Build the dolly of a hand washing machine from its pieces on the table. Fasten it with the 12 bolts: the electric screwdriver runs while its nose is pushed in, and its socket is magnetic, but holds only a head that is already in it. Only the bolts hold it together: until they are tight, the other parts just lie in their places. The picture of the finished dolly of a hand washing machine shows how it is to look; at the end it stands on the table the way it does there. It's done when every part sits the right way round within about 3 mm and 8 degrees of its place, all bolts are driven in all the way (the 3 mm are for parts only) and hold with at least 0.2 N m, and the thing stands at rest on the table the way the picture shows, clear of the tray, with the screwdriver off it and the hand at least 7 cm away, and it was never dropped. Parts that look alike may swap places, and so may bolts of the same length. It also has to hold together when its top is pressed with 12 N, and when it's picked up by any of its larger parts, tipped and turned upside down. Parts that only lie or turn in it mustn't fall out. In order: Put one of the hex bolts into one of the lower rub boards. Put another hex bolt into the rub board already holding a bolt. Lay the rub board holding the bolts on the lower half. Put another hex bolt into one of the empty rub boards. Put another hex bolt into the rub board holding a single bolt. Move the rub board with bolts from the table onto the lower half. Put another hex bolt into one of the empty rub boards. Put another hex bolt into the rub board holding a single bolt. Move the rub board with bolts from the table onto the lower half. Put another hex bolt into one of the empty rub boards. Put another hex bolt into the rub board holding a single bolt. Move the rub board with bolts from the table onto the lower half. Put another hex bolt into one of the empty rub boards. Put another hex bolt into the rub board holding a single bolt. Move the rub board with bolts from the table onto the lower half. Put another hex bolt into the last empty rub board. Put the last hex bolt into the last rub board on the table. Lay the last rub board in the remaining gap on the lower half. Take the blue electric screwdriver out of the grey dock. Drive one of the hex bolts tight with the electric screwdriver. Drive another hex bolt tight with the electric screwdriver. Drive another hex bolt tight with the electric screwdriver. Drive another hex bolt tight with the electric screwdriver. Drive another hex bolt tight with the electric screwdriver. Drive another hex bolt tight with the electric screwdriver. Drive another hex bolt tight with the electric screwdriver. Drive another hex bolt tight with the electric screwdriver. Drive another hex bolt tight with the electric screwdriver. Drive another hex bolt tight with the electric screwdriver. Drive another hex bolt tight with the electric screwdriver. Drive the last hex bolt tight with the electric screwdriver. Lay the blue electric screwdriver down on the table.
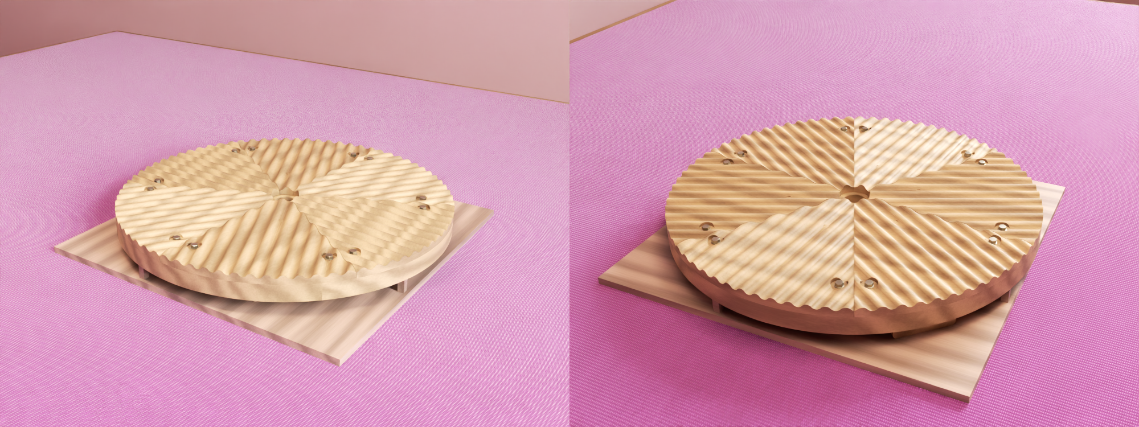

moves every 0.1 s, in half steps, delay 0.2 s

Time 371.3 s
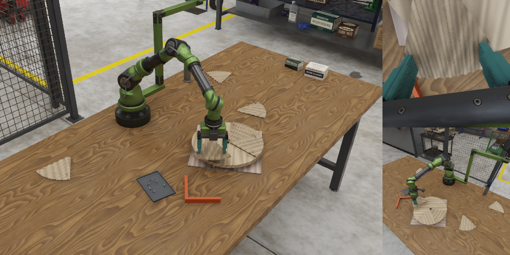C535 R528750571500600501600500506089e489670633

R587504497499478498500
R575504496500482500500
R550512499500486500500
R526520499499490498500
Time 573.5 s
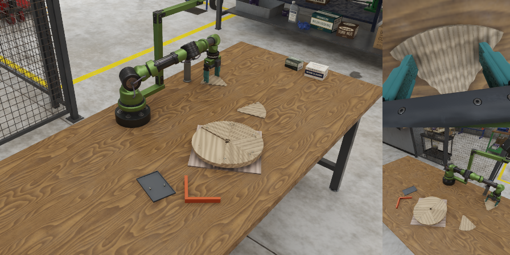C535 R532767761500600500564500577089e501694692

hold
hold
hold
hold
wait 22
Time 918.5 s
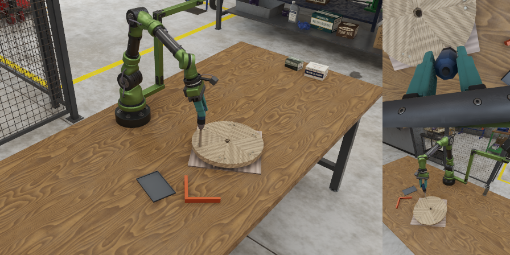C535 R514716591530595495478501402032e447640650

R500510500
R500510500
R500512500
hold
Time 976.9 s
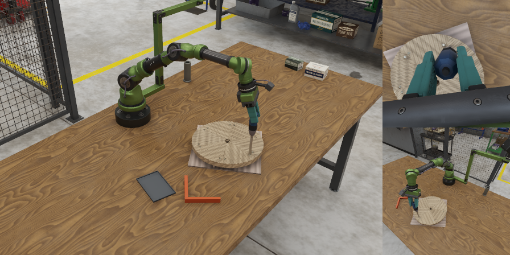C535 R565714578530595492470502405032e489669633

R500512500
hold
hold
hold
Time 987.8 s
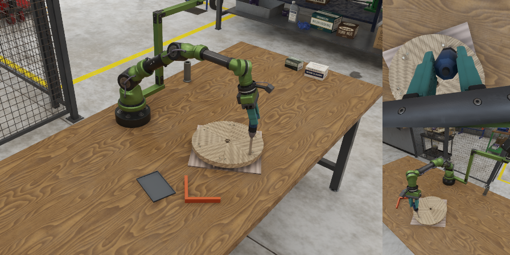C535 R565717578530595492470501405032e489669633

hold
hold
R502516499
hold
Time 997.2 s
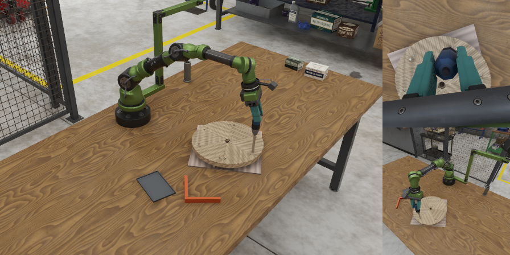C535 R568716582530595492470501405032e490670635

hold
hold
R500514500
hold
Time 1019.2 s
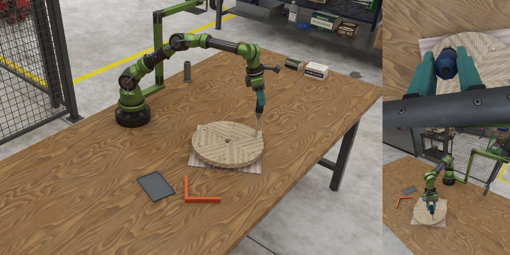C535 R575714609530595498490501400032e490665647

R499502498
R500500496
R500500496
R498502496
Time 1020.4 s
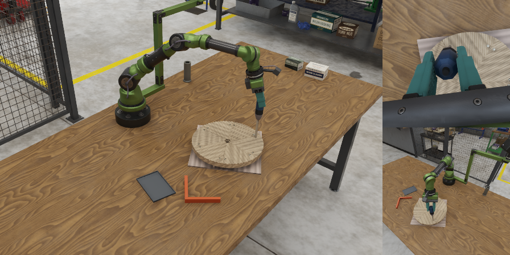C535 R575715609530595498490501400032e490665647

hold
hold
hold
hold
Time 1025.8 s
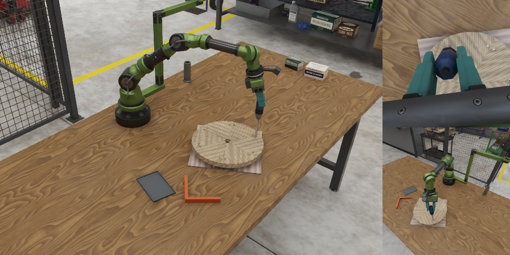C535 R575715609530595498490501400032e490665647

R501504502
R498506501
R498510501
hold
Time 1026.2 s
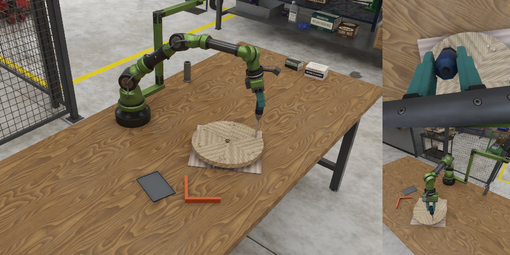C535 R575715609530595498490501400032e490664647

R500508500
R500508500500500500500
hold
hold
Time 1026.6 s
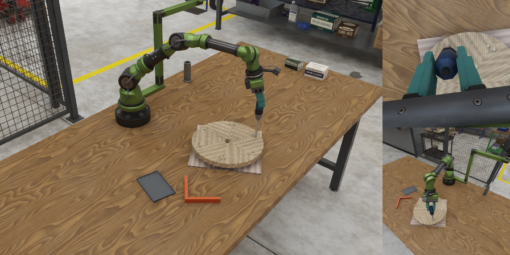C535 R575716609530595498490501400032e490664648

hold
hold
hold
hold
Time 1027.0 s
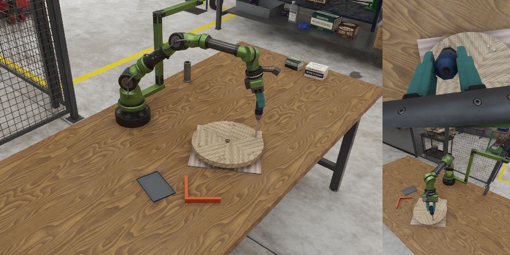C535 R575716609530595498490501400032e490664648

hold
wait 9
R502510499
R502512499
R500514500
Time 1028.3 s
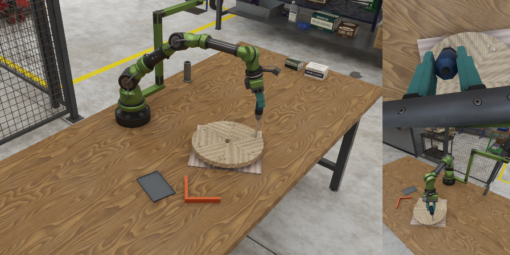C535 R575716609530595498490501400032e490664648

hold
R500512500
hold
R502514499
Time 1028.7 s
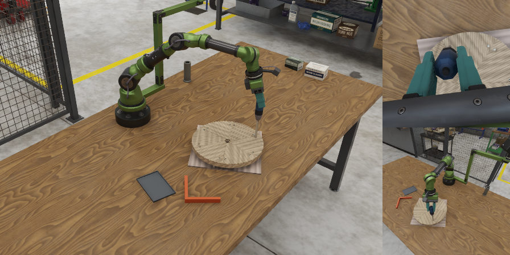C535 R575716609530595498490501400032e490664648

hold
R500514500
hold
hold
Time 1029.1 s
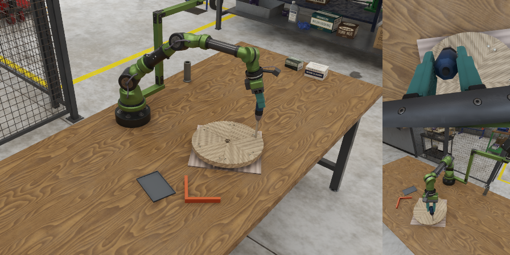C535 R575716609530595498490501400032e490664648

hold
hold
R502514499
hold
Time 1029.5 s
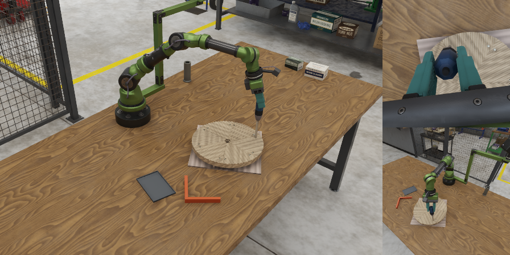C535 R575716609530595498490501400032e490664648

hold
R500514500
hold
hold
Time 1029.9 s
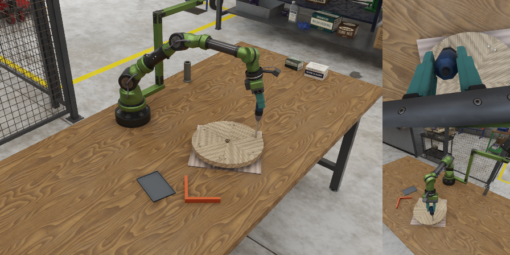C535 R575717609530595498490501400032e490664648

hold
hold
hold
hold
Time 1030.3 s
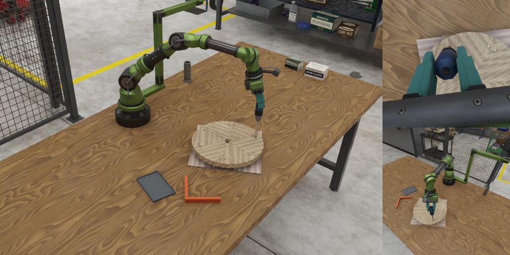C535 R575717609530595498490501400032e490664648

R500514500
hold
hold
R502514499
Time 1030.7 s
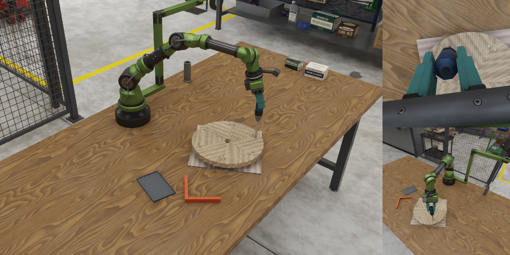C535 R575717609530595498490501400032e490664648

hold
hold
R499514498
hold
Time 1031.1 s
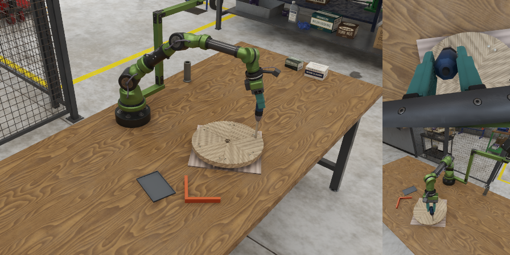C535 R575717609530595498490501400032e490664648

R500516500
hold
hold
hold
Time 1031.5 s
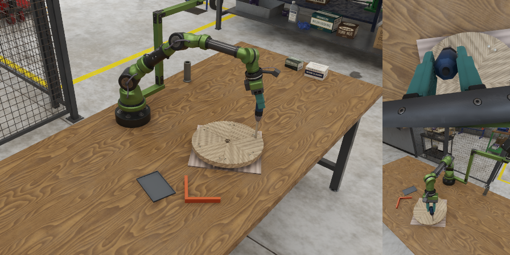C535 R575717609530595498490501400032e490664648

hold
R501516497
hold
hold
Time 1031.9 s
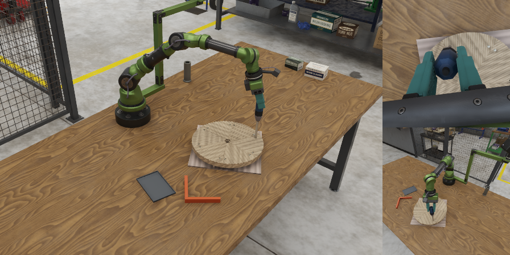C535 R575717609530595498490501400032e490664648

hold
hold
hold
hold
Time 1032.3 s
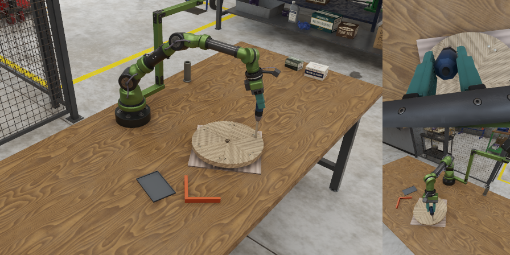C535 R575717609530595498490501400032e490664648

hold
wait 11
R500514500
R500504500
R500490500
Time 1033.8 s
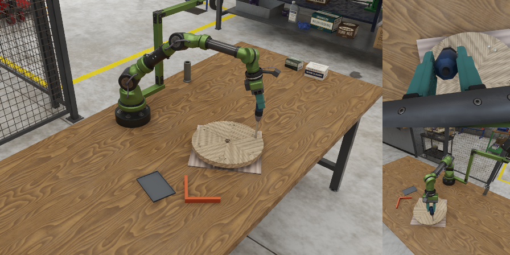C535 R575717609530595498490501400032e490664648

R500484504
R497480512
R495480522
R493494523
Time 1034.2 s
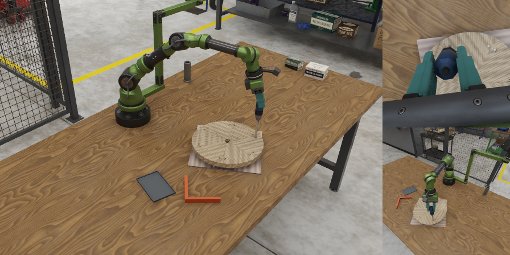C535 R575715610530595498490501400032e489663648

R494500516
R496500506
hold
hold
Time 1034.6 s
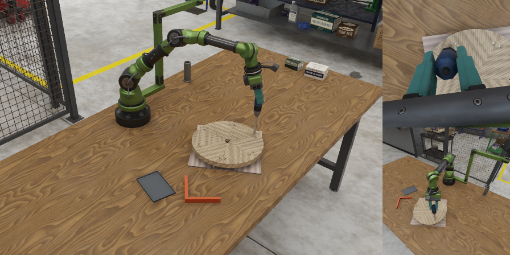C535 R574714613530595498490501400032e488661651

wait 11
R503498501
hold
R502502499
R499504498
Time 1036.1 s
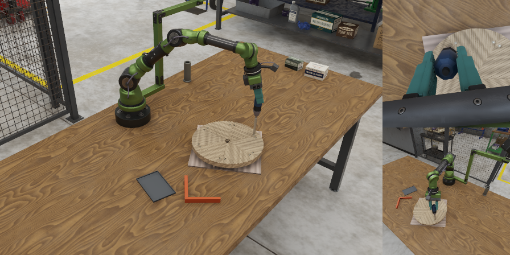C535 R574714614530595498490501400032e488662651

R498504501
R497502503
R495502504
R496502502
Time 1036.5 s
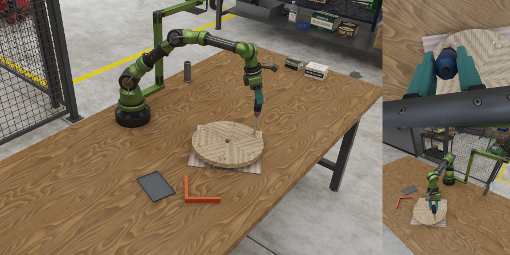C535 R574714614530595498490501400032e488661651

R500504500
R502506499
R502510499
R502512499
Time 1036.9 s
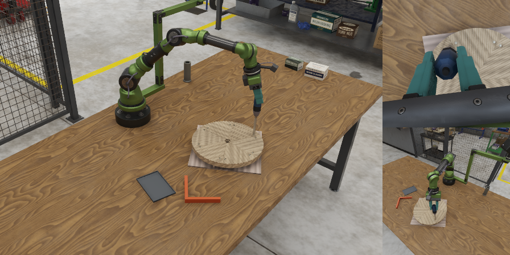C535 R574715614530595498490501400032e488661651

R500512500
R500512500
hold
hold
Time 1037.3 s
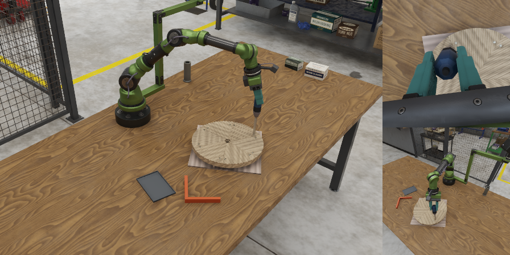C535 R574715614530595498490501400032e488661651

hold
hold
hold
hold
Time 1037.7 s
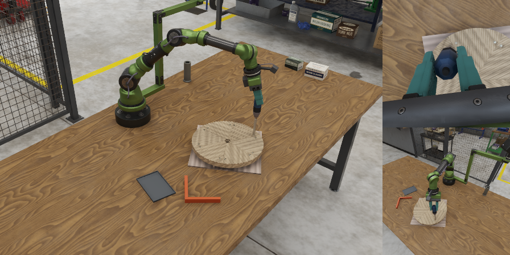C535 R574716614530595498490501400032e488661651

hold
hold
hold
hold
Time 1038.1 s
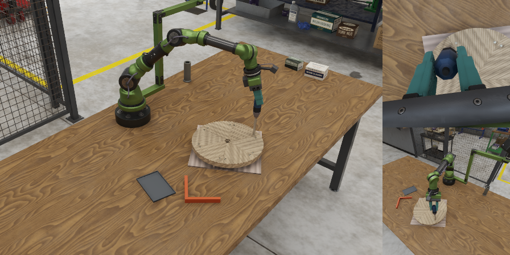C535 R574716614530595498490501400032e488661651

hold
hold
hold
hold
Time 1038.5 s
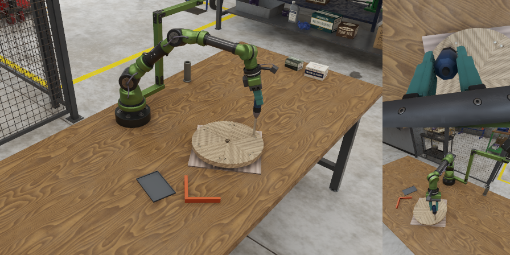C535 R574716614530595498490501400032e488661651

hold
hold
hold
hold
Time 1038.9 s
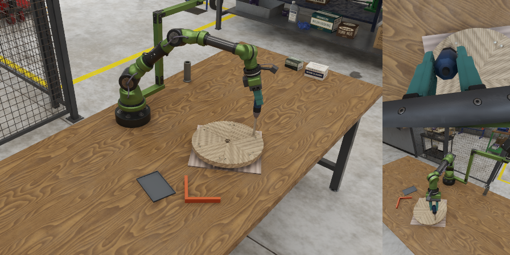C535 R574716614530595498490501400032e488661651

hold
hold
hold
R500510500
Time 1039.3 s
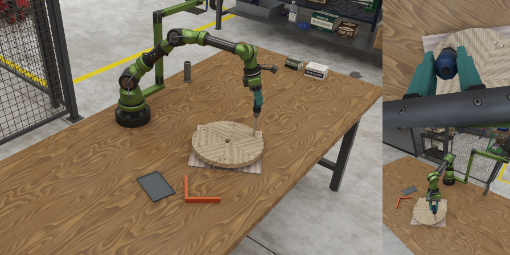C535 R574716614530595498490501400032e488661651

hold
R500510500
R502512499
hold
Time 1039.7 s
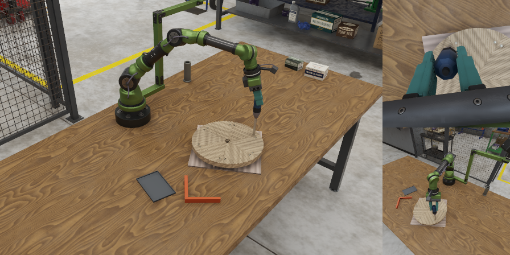C535 R574716614530595498490501400032e487661651

hold
R500510500
R500512500
hold
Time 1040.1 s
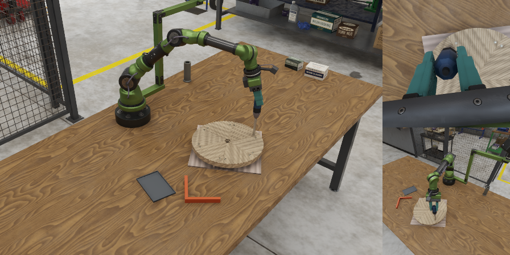C535 R574716614530595498490501400032e488661651

hold
hold
R500512500
hold
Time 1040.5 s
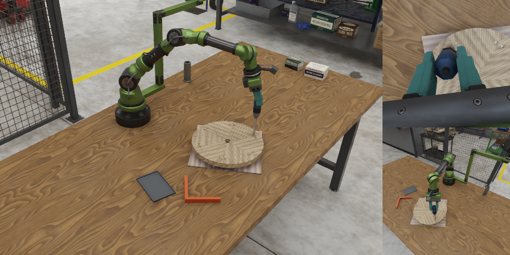C535 R574717614530595498490501400032e488661651

hold
R502512499
hold
hold
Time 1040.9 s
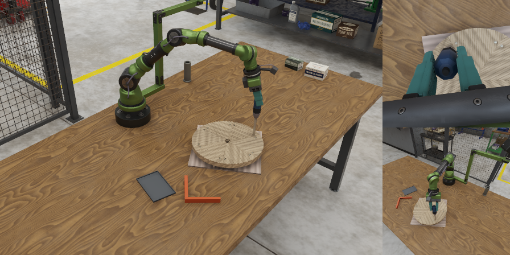C535 R574717614530595498490501400032e488661651

hold
hold
hold
hold
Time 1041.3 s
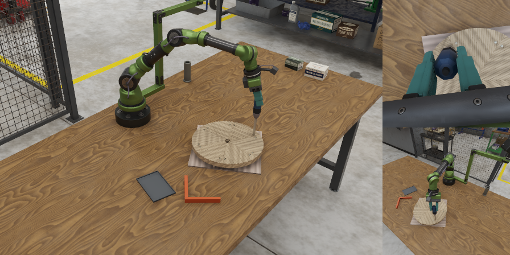C535 R574717614530595498490501400032e488661651

hold
R500512500
hold
hold
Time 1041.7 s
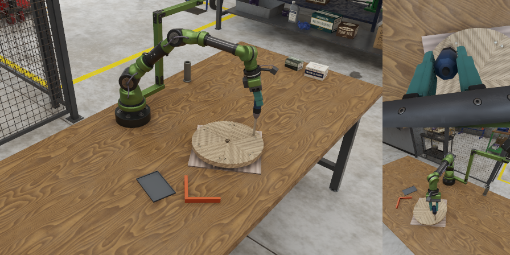C535 R574717614530595498490501400032e488661651

hold
R500512500
hold
R502512499
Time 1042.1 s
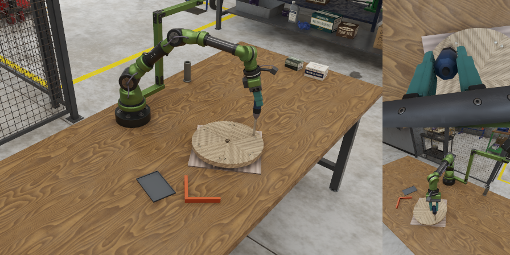C535 R574717614530595498490501400032e488661651

hold
hold
R500512500
hold
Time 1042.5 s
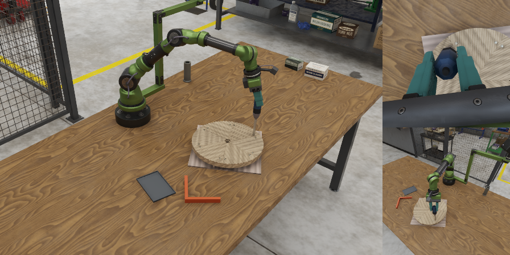C535 R574717614530595498490501400032e488661651

hold
hold
R500510500
hold
hold
hold
hold
R502512499
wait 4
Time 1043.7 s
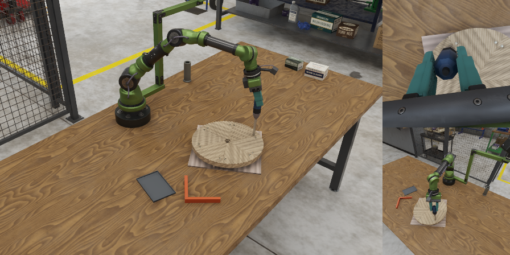C535 R574717614530595498490501400032e488661651

hold
hold
hold
hold
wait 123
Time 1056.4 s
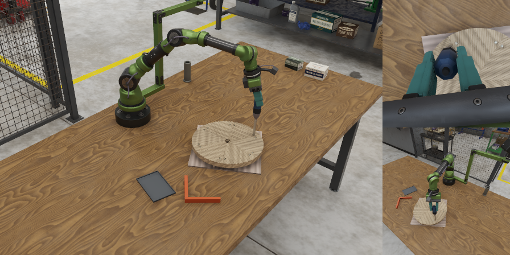C535 R574717614530595498490501400032e488661651

hold
hold
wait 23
R500504500
R500490500
